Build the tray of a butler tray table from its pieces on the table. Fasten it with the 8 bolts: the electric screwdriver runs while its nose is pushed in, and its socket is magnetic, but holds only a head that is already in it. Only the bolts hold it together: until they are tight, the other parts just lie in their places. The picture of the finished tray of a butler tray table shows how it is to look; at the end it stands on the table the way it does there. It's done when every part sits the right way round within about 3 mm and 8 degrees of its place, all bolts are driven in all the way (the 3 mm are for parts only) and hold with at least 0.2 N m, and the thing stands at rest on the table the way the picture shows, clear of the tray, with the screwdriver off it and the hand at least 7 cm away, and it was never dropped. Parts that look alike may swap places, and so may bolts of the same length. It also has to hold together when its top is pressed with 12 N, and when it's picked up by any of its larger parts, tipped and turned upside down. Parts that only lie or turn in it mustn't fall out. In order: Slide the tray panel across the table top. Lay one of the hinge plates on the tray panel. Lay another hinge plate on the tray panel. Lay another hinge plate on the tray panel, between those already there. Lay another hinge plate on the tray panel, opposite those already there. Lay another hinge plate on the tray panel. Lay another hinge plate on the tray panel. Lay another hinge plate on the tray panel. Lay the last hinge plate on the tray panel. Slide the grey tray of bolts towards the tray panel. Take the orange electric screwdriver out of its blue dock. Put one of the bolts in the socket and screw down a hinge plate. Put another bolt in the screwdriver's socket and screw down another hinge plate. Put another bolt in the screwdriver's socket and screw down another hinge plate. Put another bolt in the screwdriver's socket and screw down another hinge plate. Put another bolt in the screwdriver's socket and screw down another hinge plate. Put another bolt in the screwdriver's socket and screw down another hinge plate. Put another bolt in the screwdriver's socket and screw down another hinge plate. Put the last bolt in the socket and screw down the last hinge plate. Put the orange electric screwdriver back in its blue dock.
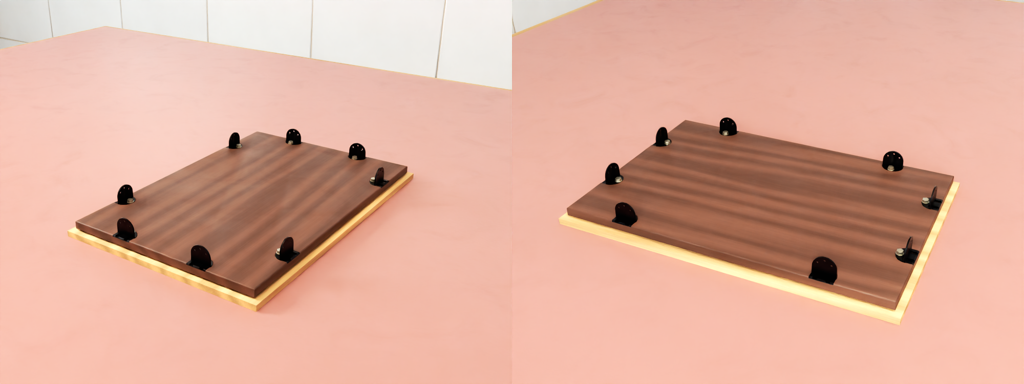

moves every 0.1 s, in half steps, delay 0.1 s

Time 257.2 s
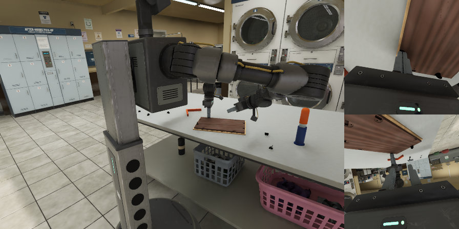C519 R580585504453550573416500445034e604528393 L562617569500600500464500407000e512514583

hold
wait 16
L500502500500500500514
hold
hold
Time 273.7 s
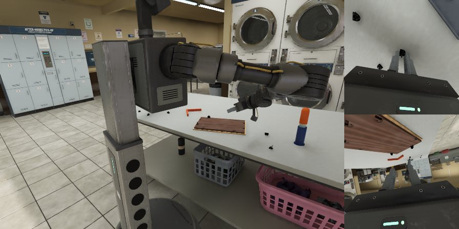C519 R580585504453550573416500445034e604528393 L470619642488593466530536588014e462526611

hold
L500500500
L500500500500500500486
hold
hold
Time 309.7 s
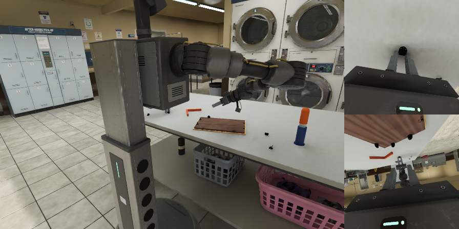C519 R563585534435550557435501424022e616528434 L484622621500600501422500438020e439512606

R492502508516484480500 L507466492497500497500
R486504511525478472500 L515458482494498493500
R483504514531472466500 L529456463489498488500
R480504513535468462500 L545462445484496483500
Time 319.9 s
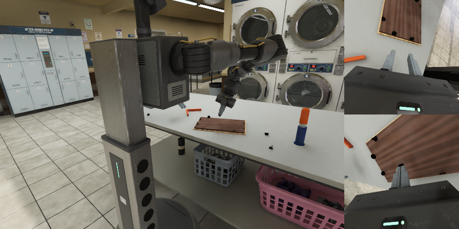C519 R577601530485597522584524451000e608500468 L512598572555572458465474410034e415522605

R593522449466486450500 L410518555500460539500e455468500
R591524447465488452500e475516546 L407520553500460539500
R582518453468488456500 L407514553502458536500
R565514461471490463500 L407514553503456534500
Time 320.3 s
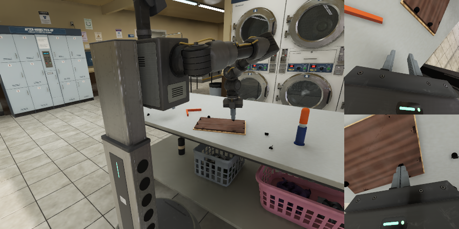C519 R594605520513599502590489457000e605500474 L496601581545584469495468405034e408517605

R547512471477492472500 L407516551505454534500
R531506481485496481500 L409516553507454531500
R516504490 L409518553508454529500
L409518553510452526500
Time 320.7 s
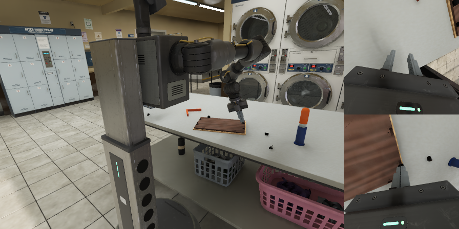C519 R605608514534593487587464466000e600503482 L475605594530594486536475410034e397513602

L405516554513450524500
L405514552515452523500
L412512546515458519500
L425510541512462516500
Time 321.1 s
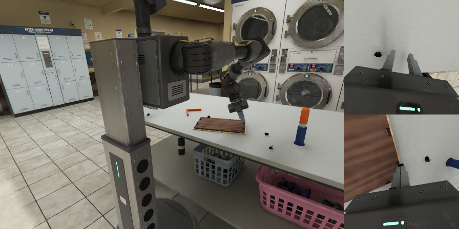C519 R605608514534593487587463466000e600503482 L458608603518598501564489424034e391513600

L443508531508472510500
L464508522508482507500
L482504512505492503500
hold
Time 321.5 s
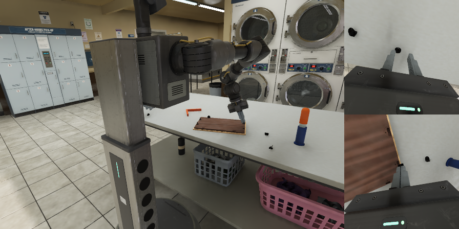C519 R605608514534593487587463466000e600503482 L446610610509599510579499438034e386513598

hold
hold
hold
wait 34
R500504500498498500500
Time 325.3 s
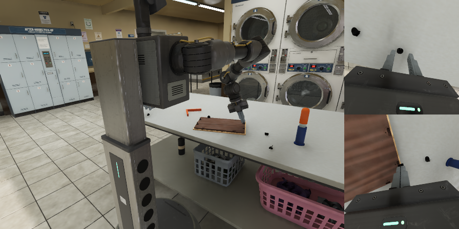C519 R605608514534593487587463466000e600503482 L445610610509599511579500439034e386513598

R502510498
R502516500
R502520500
R500522502
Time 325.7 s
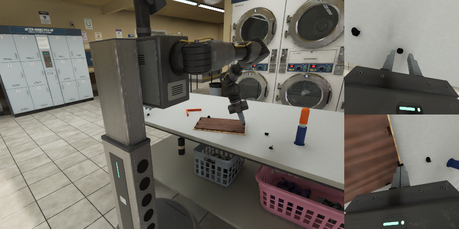C519 R605610514534593486587463467000e599504483 L445610610509599511579500439034e386513598

R502522502
R500518502
R500514500
R498510500
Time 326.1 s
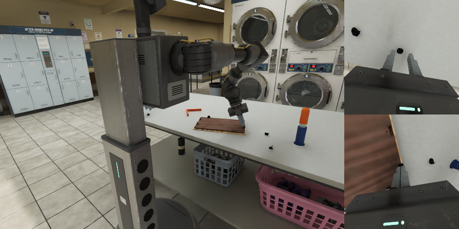C519 R605614514534593486587463467000e599508483 L445610610509599511579500439034e386513598

R500510500
R500508500
R500506500
R500504500e503514495
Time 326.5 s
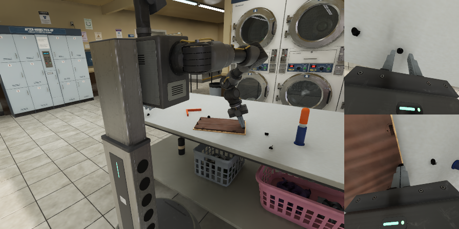C519 R605616514534593486587463467000e599509484 L445610610509599511579500439034e386513598

R500506500
R500506500500500500500e505516493
hold
hold
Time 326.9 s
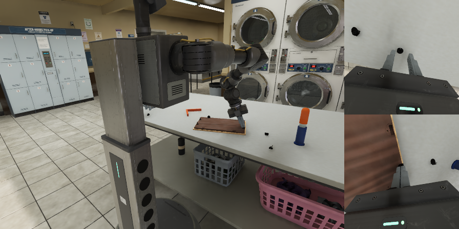C519 R605616514535593486587462467000e599511483 L445610610509599511579500439034e386513598

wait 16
R500504500
R498502500
R496502501500500502500
R496502501503500505500
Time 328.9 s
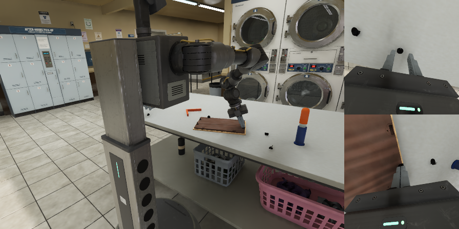C519 R605616514535593486587462467000e599511483 L445610610509599511579500439034e386513598

R496502501505500513500
R498504500509500521500
R500504498510500526500
R500506500511500530500
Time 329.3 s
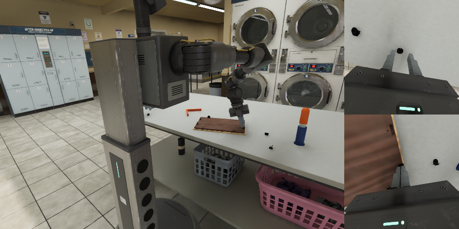C519 R605616514526596490590472466000e602511479 L445610610509599511579500439034e386513598

R500508500511500530500
R500508500510498528500
R500508500510498525500
R500510500506500519500
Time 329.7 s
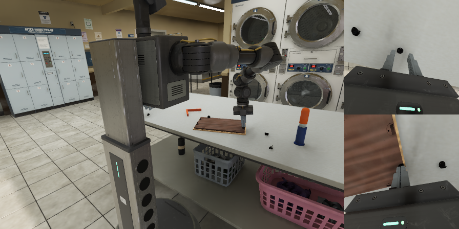C519 R606616514507600497593492465000e608510468 L445610610509599511579500439034e386513598

R500510502505500513500
hold
hold
hold
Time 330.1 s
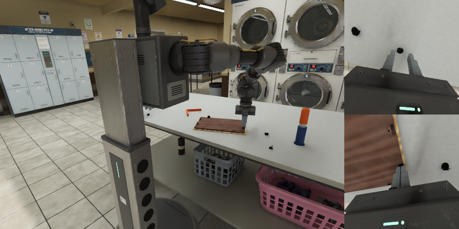C519 R606615514500600500594500465000e610511464 L445610610509599511579500439034e386513598

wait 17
R498506500
R498504500498500498500
R500496500496500493500
R500488500494500483500
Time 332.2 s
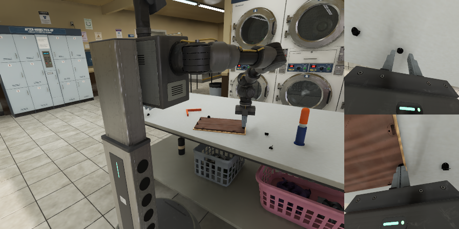C519 R606615514501600500594499465000e610511464 L445610610509599511579500439034e386513598

R500478500490500474500
R498474498486500466500
R500474498486500464500
R500480500487500468500
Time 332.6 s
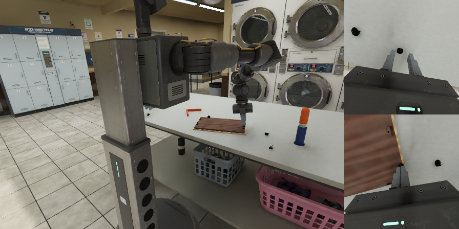C519 R606612514517598493592482465000e607508471 L445610610508599511579500439034e386513598

R500484500491500477500
R500490500495500485500
R502494500
hold
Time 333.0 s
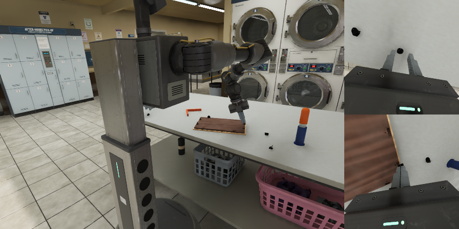C519 R606609514534593487587464467000e601506480 L445610610509599511579500439034e386513598

hold
hold
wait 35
R498502498
R497508497500500498500
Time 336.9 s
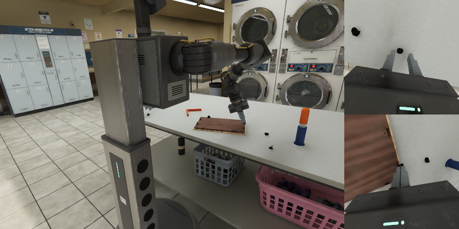C519 R606608514534593487587463467000e601506481 L445610610509599511579500439034e386513598

R497514497
R498520498
R500522500
R500522498
